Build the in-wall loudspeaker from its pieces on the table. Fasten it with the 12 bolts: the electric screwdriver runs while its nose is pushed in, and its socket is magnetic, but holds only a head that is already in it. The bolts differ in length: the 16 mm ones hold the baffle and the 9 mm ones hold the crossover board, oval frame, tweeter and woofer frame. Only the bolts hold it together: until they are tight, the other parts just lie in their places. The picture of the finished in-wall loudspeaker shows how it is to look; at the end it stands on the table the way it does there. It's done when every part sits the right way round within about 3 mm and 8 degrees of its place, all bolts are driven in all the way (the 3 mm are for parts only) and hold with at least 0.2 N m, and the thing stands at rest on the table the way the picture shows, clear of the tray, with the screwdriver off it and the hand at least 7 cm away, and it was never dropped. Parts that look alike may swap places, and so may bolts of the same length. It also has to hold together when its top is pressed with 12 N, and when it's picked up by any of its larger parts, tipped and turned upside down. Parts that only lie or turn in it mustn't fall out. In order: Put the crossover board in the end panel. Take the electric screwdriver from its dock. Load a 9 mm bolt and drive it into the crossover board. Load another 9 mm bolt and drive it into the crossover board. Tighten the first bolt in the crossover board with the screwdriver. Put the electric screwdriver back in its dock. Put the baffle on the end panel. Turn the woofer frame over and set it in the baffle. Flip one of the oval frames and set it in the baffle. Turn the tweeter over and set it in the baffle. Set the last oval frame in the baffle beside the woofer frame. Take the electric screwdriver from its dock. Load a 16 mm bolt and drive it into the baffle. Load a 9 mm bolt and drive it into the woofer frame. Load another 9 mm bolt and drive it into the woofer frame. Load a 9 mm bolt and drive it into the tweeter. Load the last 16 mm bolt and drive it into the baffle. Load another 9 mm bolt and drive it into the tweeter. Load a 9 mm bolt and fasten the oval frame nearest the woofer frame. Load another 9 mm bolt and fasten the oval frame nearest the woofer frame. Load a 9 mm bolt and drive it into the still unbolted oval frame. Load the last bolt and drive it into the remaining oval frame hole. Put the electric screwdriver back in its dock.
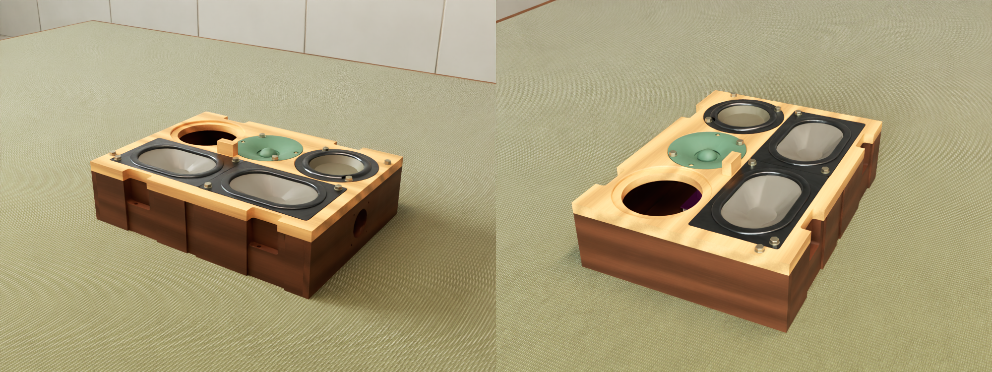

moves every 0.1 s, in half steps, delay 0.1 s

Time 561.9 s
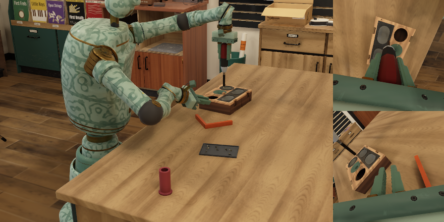C522 R539690738581536545527545415006e476661641 L561651787498600500411499547031e514616837

R505508447546538551500 L543506586501450498500
R504506449544538551500 L543508586500452500500
R504506449544542551500 L539512580502456501500
R505506447543546548500 L532514570503460499500
R503506446539548547500 L521520545501474498500
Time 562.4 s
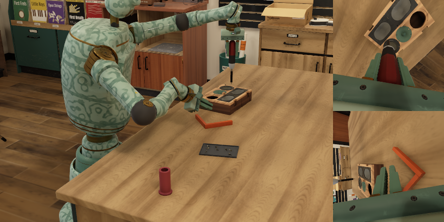C522 R541691724574556537469577444006e471657635 L572654809498600499400498504031e512619842

R502506448537548546500 L508524520
R503506446536552545500 L501520503500498500500
R503504446534556543500 L499510497
R502504448532558542500 L497502497
R502506448530560542500
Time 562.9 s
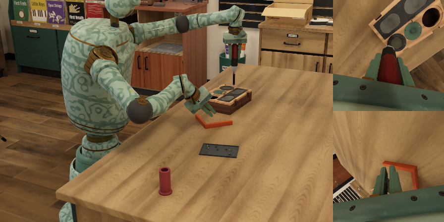C522 R543692711563572527427567491006e469655632 L575660813499600499400499496031e512621843

R502504448529562541500e503476492 L498496499
R501504448525564538500
R501504446522566537500
R502504448520566536500
R502504448518568533500
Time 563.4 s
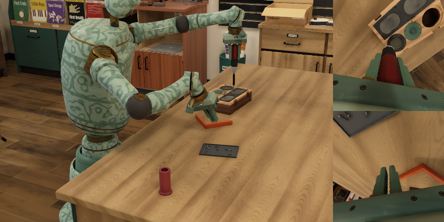C522 R545694694544589514424528558006e470649630 L574660813499600499400499496031e512621843

R500504449515570532500
R500502449511572531500
R502500448510572528500
R501502448506574527500
R501502448504576527500
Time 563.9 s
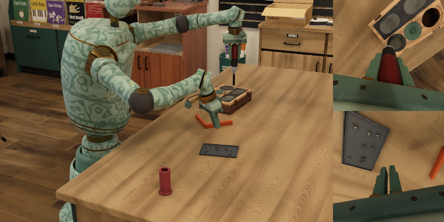C522 R546696678522597504473502596006e473644631 L575660813499600499400499496031e512621843

R501504448501576523500
R501504452499576521500
R501516460497560516500
R499530470496538511500
R499540483498520506500
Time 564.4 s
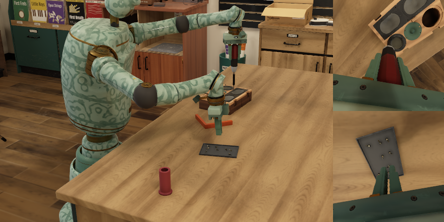C522 R546700664503600496535502594006e477641633 L575660813499600499400499496031e512621843

R498538493
R498528499
R497514501
hold
R498500499
